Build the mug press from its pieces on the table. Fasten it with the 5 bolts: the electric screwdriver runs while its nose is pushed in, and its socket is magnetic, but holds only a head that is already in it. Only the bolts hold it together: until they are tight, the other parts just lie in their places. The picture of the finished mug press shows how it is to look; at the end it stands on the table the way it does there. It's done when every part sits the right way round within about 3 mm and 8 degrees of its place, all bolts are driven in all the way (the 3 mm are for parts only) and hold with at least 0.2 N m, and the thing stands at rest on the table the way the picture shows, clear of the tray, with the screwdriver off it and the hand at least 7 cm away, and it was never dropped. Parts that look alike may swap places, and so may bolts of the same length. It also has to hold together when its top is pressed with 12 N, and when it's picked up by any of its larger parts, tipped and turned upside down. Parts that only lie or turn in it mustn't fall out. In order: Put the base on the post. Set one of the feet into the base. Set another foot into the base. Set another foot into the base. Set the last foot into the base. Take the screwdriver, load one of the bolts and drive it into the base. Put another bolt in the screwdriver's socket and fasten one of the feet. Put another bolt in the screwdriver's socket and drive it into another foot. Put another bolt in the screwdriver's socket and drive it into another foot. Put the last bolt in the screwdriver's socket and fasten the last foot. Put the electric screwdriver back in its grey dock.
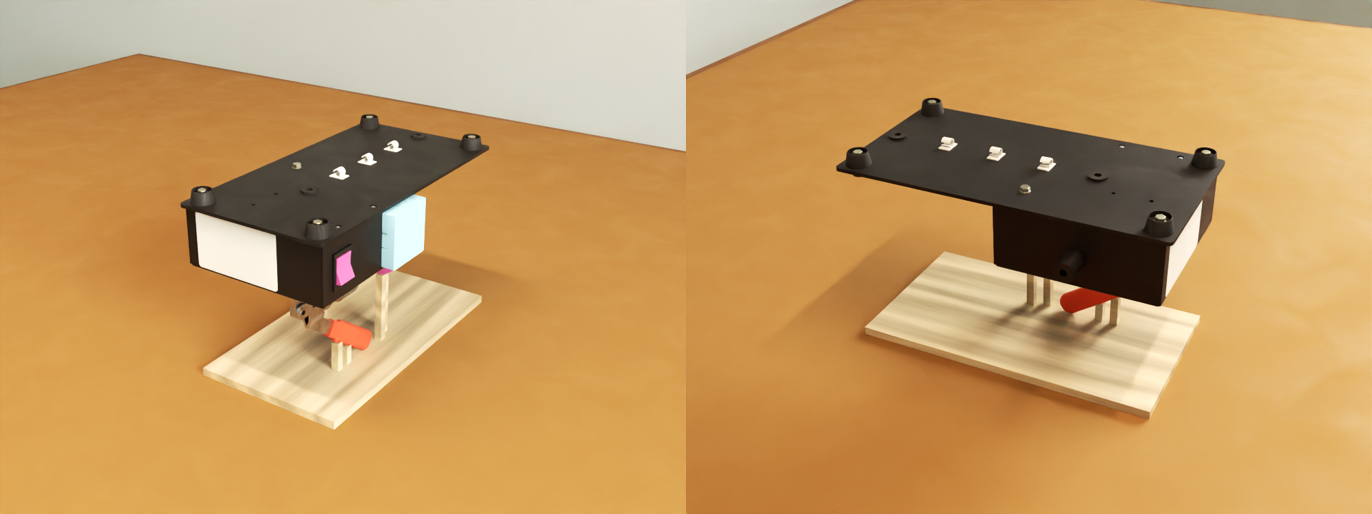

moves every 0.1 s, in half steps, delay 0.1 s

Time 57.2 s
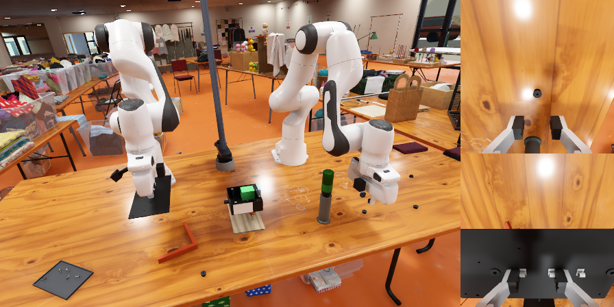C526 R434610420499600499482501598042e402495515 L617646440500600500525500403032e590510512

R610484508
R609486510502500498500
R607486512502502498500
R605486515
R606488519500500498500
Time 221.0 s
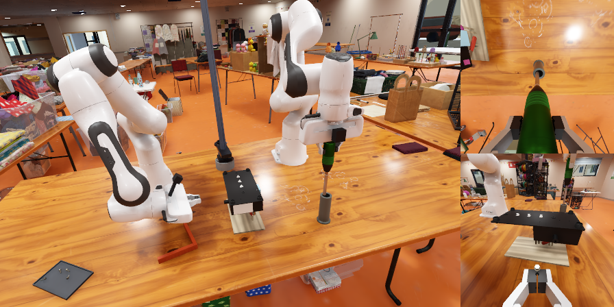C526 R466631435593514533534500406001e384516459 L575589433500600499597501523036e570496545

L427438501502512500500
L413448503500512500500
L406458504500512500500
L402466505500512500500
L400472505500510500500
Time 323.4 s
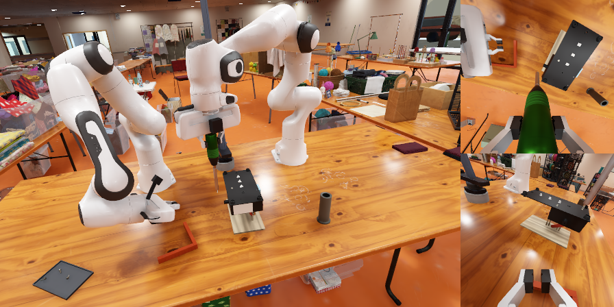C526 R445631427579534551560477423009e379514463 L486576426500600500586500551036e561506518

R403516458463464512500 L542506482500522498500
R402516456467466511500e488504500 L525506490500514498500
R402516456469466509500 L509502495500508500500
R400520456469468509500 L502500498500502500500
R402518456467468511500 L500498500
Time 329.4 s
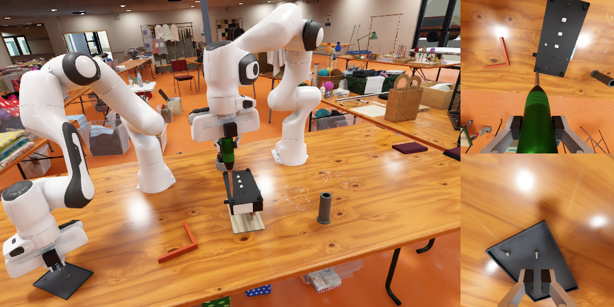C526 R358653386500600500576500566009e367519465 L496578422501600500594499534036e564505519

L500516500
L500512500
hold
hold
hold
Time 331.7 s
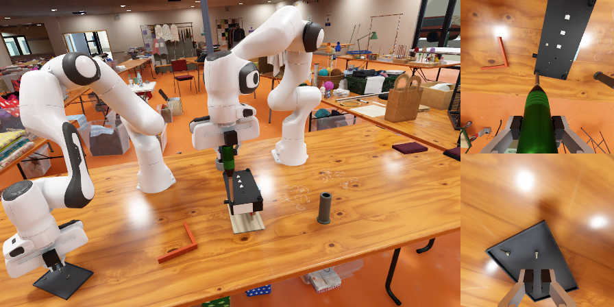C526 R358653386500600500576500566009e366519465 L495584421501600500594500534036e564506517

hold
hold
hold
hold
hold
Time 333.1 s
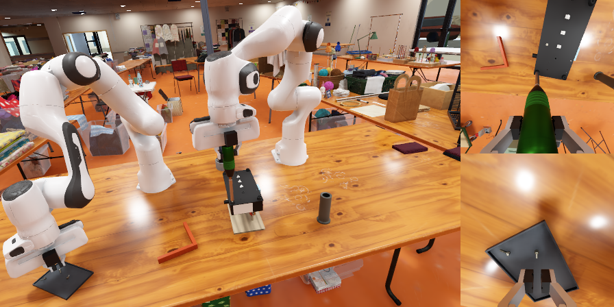C526 R358653386500600500576500566009e366519465 L496584422501600500594500534036e564506517

L500500498
hold
L502500500
hold
hold
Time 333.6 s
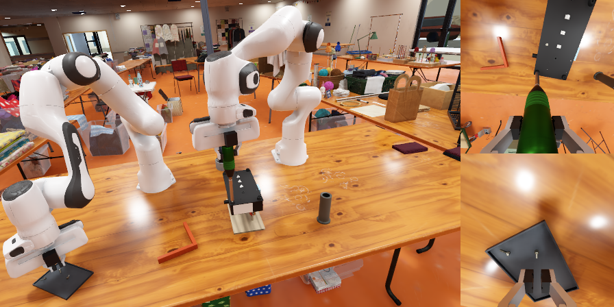C526 R358653386500600500576500566009e367519465 L496584421501600500594500534036e564506517

hold
hold
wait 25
L500502500
L500506500
L500508500
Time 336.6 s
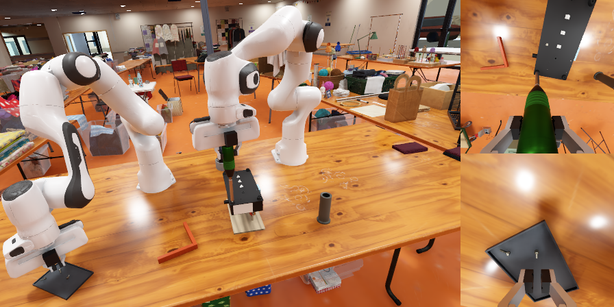C526 R358653386500600500576500566009e367519465 L496584422501600500594499534036e564506517

L500510500
L500510500
L500510500
L500510500
L500510500
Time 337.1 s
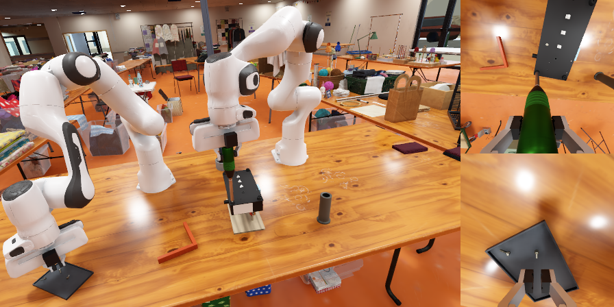C526 R358653386500600500576500566009e367519465 L495585421501600500594499534036e564506517

L500512500
hold
L500512500
hold
hold
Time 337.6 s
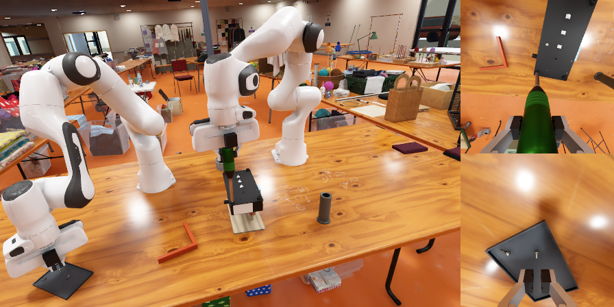C526 R358653386500600500576500566009e367519465 L495585421501600500594499534036e563506517

hold
hold
hold
hold
R500504500 L500512502
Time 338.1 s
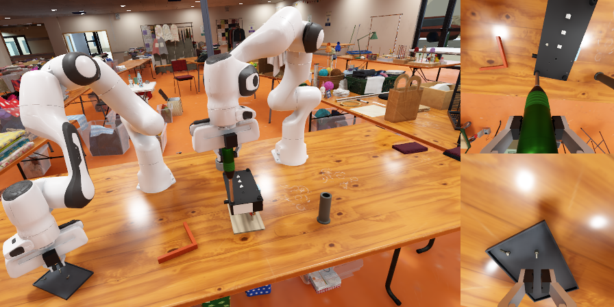C526 R358653386500600500576500566009e367519465 L495585421501600500594499534036e563506517

R500512500
R498520500500498500500
R498524500
R498522500
R500516500500500500503
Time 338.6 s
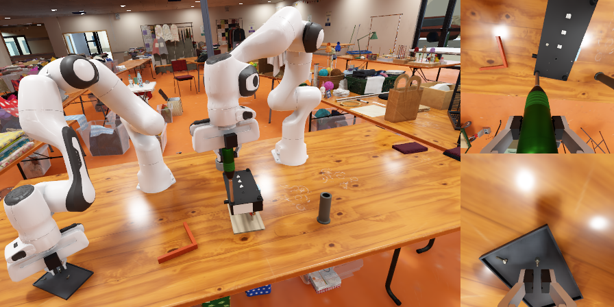C526 R357657386500600500575500566009e365521463 L495585422501600500594499534036e563506517

R502510500500500500503 L500512500
R502506500500500500503
R500504500500500500503
R498502500500500500503
R500500500498500500503
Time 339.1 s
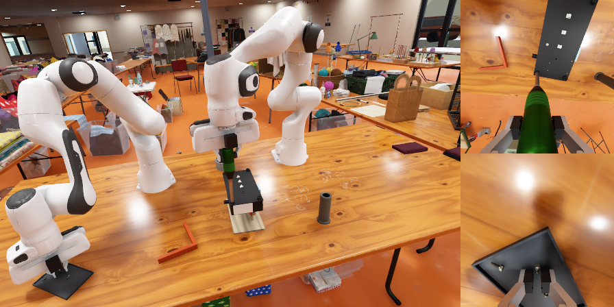C526 R357660386500600501575500566009e365523461 L495586422501600500594499534036e563506517

R500500500498500500495
R500500500500500500500 L500512500
R498500500
R498500502
R497500505
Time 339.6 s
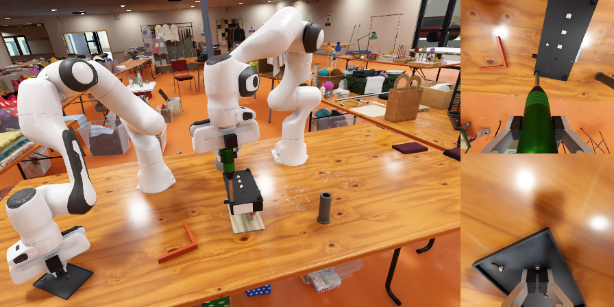C526 R357660386500600500575500566004e365523461 L495586421501600500594499534036e563506516

hold
L500512500
R500500500500500500495
L500512500
hold
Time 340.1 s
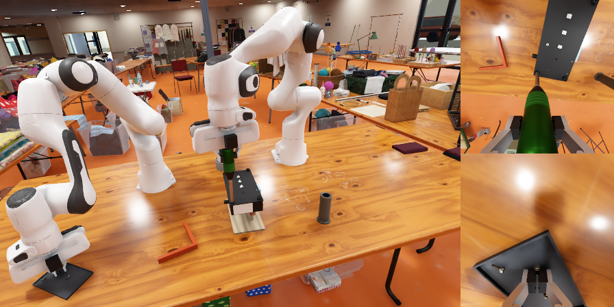C526 R357659387500600500575500566002e365522462 L495586421501600500594499534036e563506516

hold
hold
hold
hold
hold
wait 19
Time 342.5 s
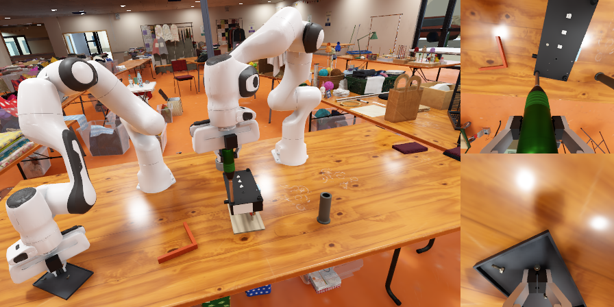C526 R357659387500600500575500566001e365522462 L495586421501600500594499534036e563506516

hold
hold
hold
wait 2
R500496500 L500510502
R500490500502502500500 L500506502
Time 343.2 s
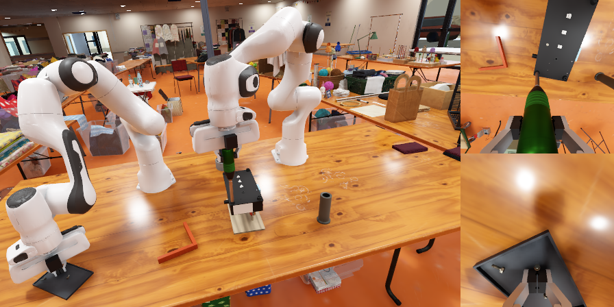C526 R357659387500600500575500566001e365522462 L495586421501600500594499534036e563506516

R504478501506506499500 L500496502
R511468504514512496500 L500486500
R522454511523522494500 L500472500
R533446519531530491500 L498456500
R552440525537536490500 L498456500
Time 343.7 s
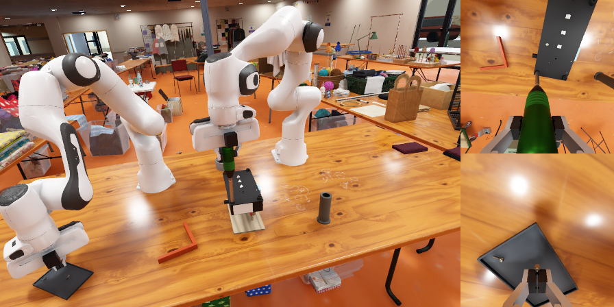C526 R359653388503600510581492558001e367519464 L496584422501600500594499534036e564506517

R568442532541538490500 L500472498
R580446537541536490500e521484507 L502486498
R585452540539536488500
R589460541537534488500
R593466541535530491500 L500498500
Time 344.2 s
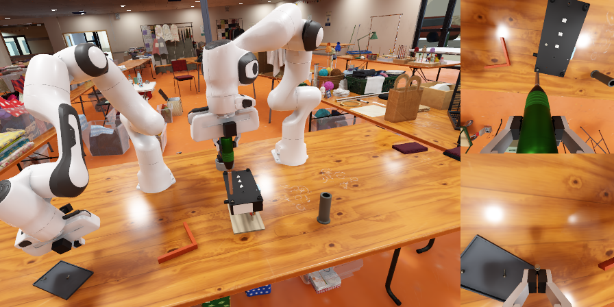C526 R377638397520590538593471521001e374513468 L495577421501600500594499534036e563505519

R595472542533528491500
R594474545531530489500
R594478545531530489500
R596482544531528491500
R598486544529526492500e508498501
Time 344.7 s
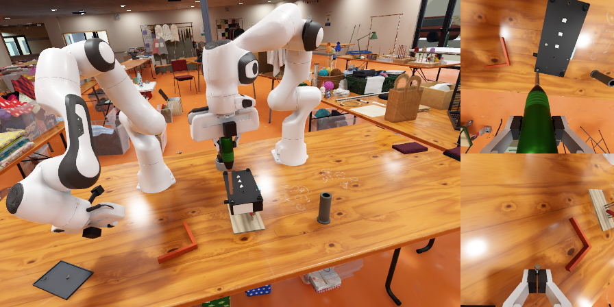C526 R402631408540575554591462485001e380510469 L495577421501600500594499534036e563505519

R597486542529528490500
R597490542529530490500
R595492542529530492500
R597496540531530491500
R599498540531530489500
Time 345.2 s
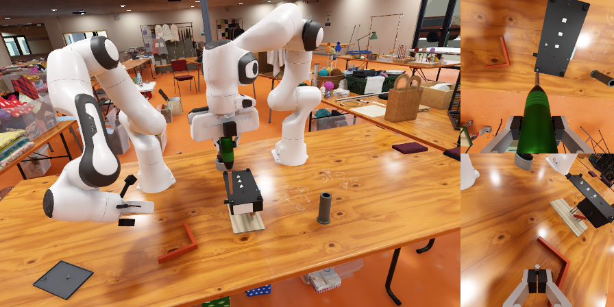C526 R427628420559556558580465452001e383509469 L495577421501600500594499534036e563505519

R597502540533532489500
R595504540535536491500e495512482
R591508539539538490500
R586510534539540488500
R573512528537538488500
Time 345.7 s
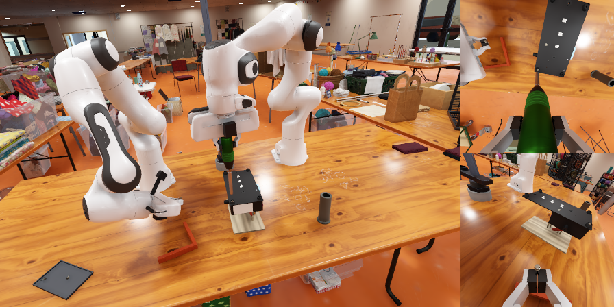C526 R453628430580532551558479421001e383512465 L495577421501600500594499534036e563505519

R554512522533534491500
R534510513525526494500
R522506509518518495500
R509504503
hold
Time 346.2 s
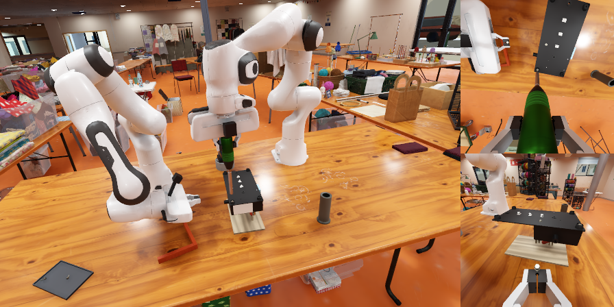C526 R466630435593514534534499406001e380517459 L495577421501600500594499534036e563505519

hold
hold
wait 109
L498498502
L491496507500498500500
L478494513500496500500
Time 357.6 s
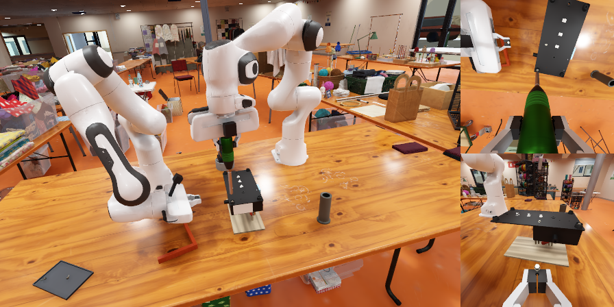C526 R466631435593514533533500406001e380518459 L495577422501600500594499534036e563505519

L459496522500492500500
L442502531500490500500
L427510541500490500500
L422516544500490500500
L425520541500490500500
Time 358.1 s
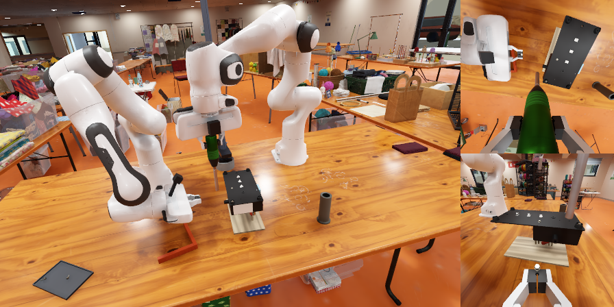C526 R466631435593514533533500406001e380518459 L481578430501600500591499542036e560506519

L438522533500490502500
L459518522500492502500
L476512514
L489504506500498500500
hold
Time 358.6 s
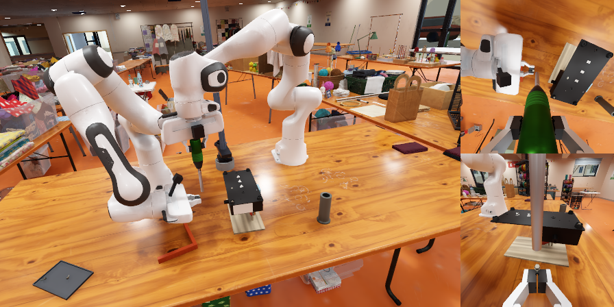C526 R466631435593514533533500406001e380518459 L469583436500600500588500548036e556508516

hold
hold
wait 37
L498502498
L493506497
L489510496500498500500
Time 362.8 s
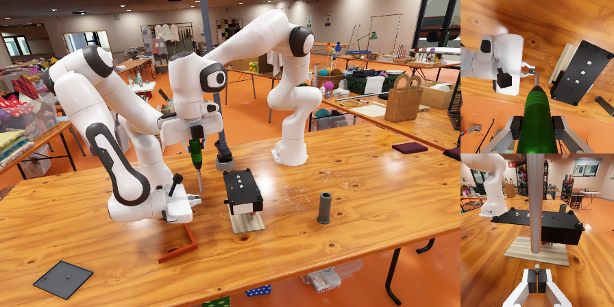C526 R466631435593514533533500406001e380518459 L468583436500600500587499549036e555508516

L487512494
L491510495
L496504499498500502500
L498496500498500502500
L500498500
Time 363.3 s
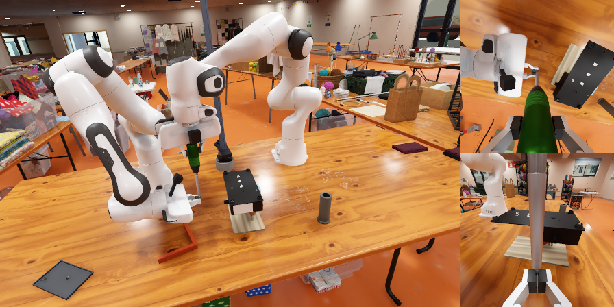C526 R466631435593514533533500406001e380518459 L466586435500600500587500549036e554510514

hold
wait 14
L500500500
L502504500
L502504500500498500500
L500504500500496500500
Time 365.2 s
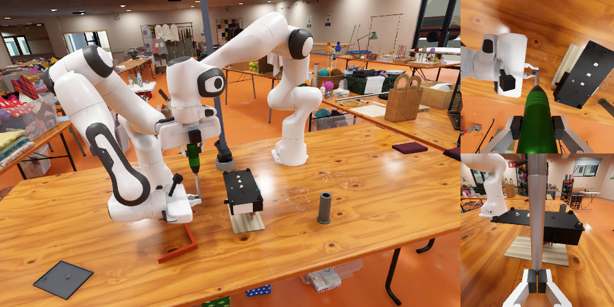C526 R466631435593514533533500406001e380518459 L466586435500600500587500549036e554510514

L500502500500494500500
L500500500500490500500
L500500500500488500500
L500500500500488500500
R500498500 L500500500500488500500
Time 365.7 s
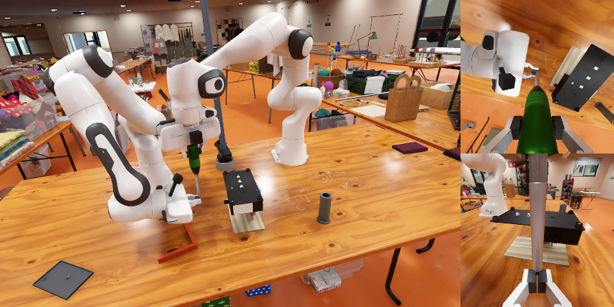C526 R466631435593514533533500406001e380518459 L466587435500600500583500556036e554510514

L500498500500488500500
L500500500500488500500
L500500500500488500500
L500500500500490500500
L500500500500492500500
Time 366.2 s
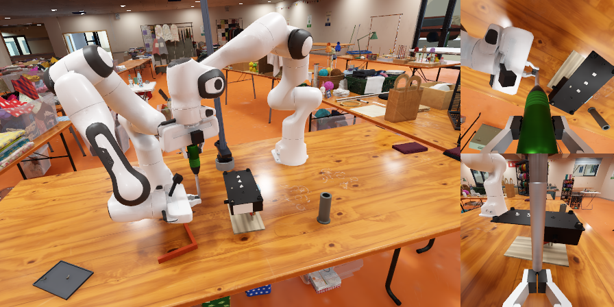C526 R466631435593514533533500406001e380518459 L466587435500600500576500565036e554510514

L500500500
hold
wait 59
R500500500500500500515
R500500500500500500512
hold
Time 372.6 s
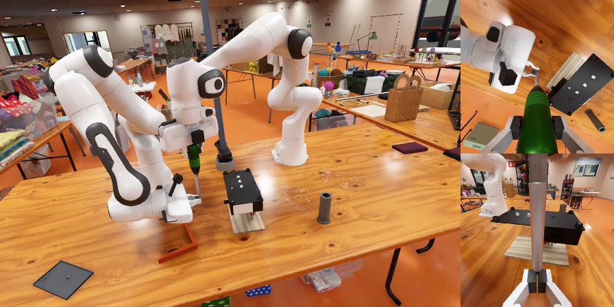C526 R466631435593514533533500406001e380518459 L466587435500600500574500567036e554510514

hold
hold
R498500500 L500494500
R496500499 L500492500
R489498496 L500486500
R483498494 L502480500
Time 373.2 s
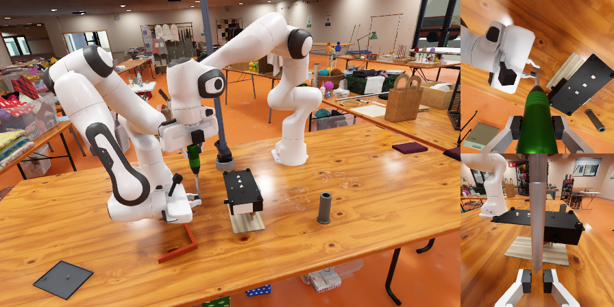C526 R466631435593514533533500406013e380518459 L466587435500600500574500567036e554510514

R479498493496500501500 L512470498500506500500
R479498493492498499500 L525464494500514500500
R479498497480494499500 L547462489500520500500
R480500499465490499496 L565464486500522500500
R480500499453486499500 L581470484500522500500
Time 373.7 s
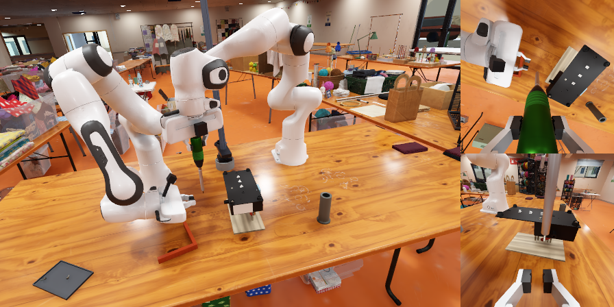C526 R461630434593516533535492407013e379516461 L472579434500600500580500560036e556507518

R478502499447482498500 L588476483500522498500
R473502498443480498500e508480525 L596486482500522498500
R471502496441478499500 L598492481502520500500
R464504491441476499500 L596496480502516500500
R460506490443474498500 L594500480500514498500
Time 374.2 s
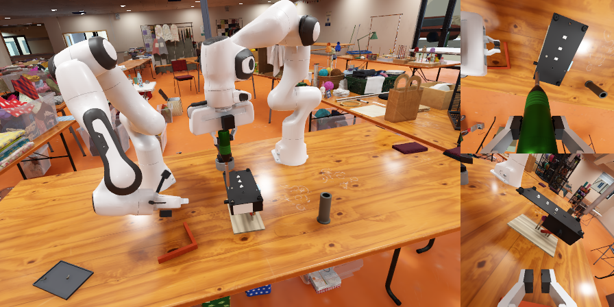C526 R454631433588532536548449429009e382510467 L496575429500600500591500541036e563501527

R456506486445472498500 L584506483500512498500
R453506485447470498500 L575508487500506500500
R449508481447468496500 L555508490500502500500
R444510478447466496500 L534508495
R442510476449466497500 L516506498
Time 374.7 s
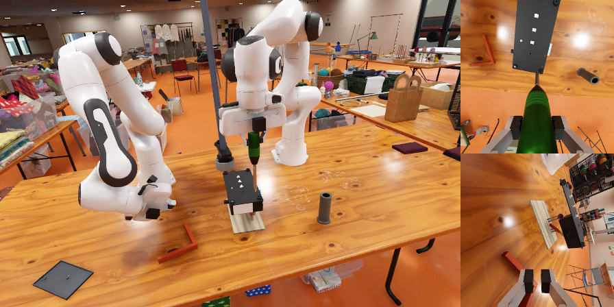C526 R442632429579549538558422479009e383507473 L517576425499600500594501533036e566499532

R442508474451464499500 L506500499
R437510471451462499500
R435510469453460497500
R435510469455460497500e478504501
R434512467455458499500
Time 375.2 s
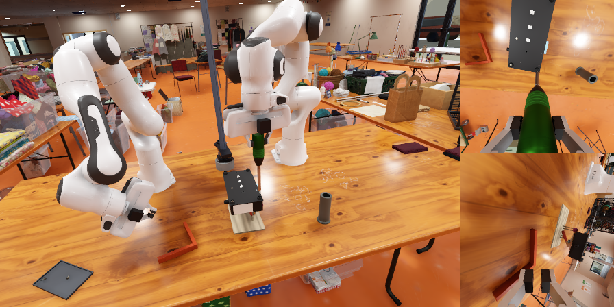C526 R425635422568564537552423537009e382506474 L519577425500600500594500533036e567499532

R434512467455456499500
R434512467457456498500
R434512467460454500500
R436512465460452500500
R438512465462452500500
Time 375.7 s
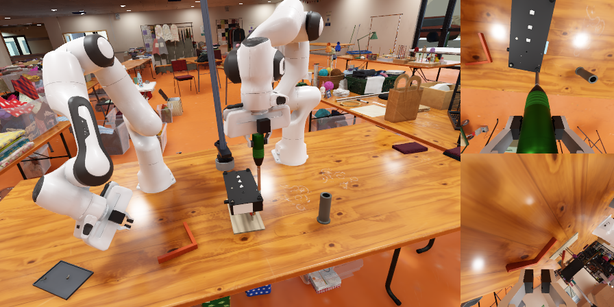C526 R407638413555577533525448581009e376508474 L519577425500600500594500533036e567499532

R436514465464452501500
R438514465466450503500
R440514464466448503500
R444516466468448503500
R447514468470446502500
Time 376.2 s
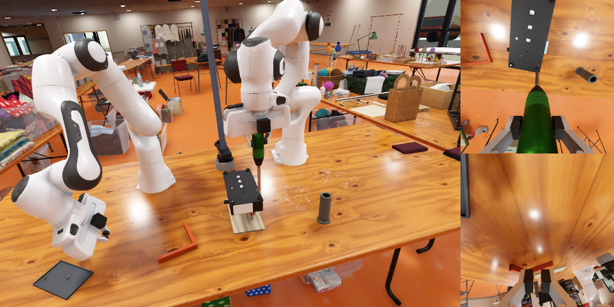C526 R390642404540587527481479596009e371511473 L519577425500600500594500533036e567499532

R449514467470446502500
R451514469470446504500
R455516470473444506500
R459516472475444506500
R464516473477444506500
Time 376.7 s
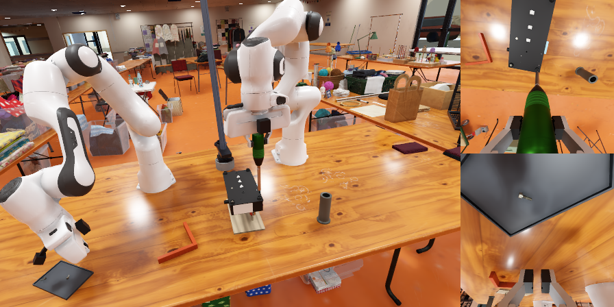C526 R377646395525595519434502575009e365515471 L519577425500600500594500533036e567499532

R466514475479444507500
R472514476481442509500e481516495
R474514478481442509500
R481516481481442509500
R485514482483442509500
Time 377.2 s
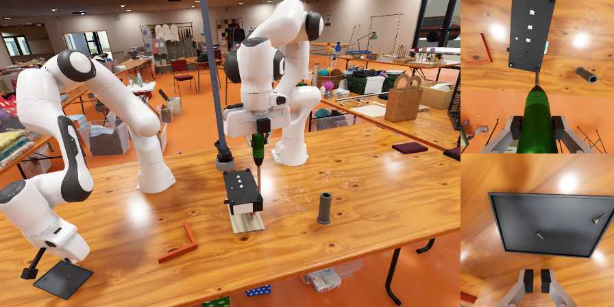C526 R368650388511599511404508529009e360519469 L519577425500600500594500533036e567499532

R492514485487446510500
R494510487487454510500
R499508490491466507500
R497506496495478505500
hold
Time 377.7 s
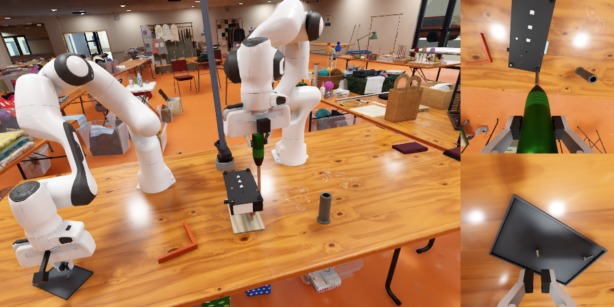C526 R366653384500600501402501482009e359522467 L519577425500600500594500533036e567499532

R500500500498498500500
hold
hold
hold
hold
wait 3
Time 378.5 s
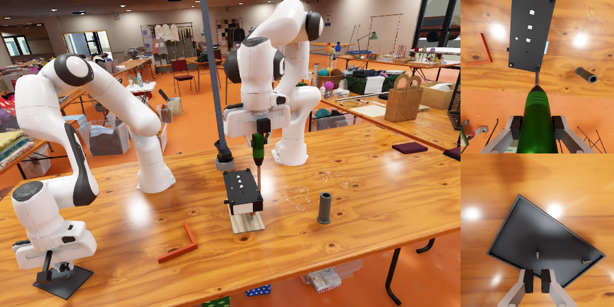C526 R366653384500600500403500477009e359522467 L519577425500600500594500533036e567499532

hold
hold
hold
hold
hold
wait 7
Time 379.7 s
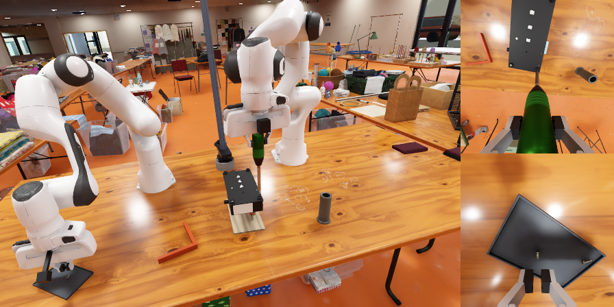C526 R366653384500600500403500477009e359522467 L519577425500600500594500533036e567499532

hold
hold
hold
hold
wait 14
L500502500
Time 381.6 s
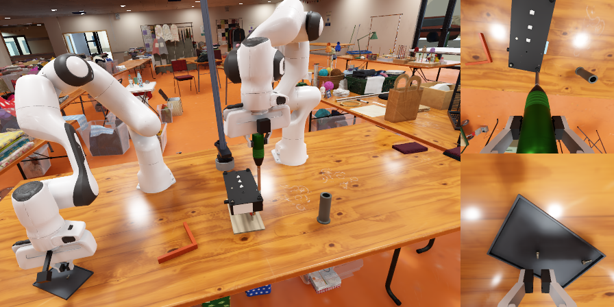C526 R366653384500600500403500477009e359522467 L519577425500600500594500533036e567499532

L498508500
L498514502
L498516502
L500512502
hold
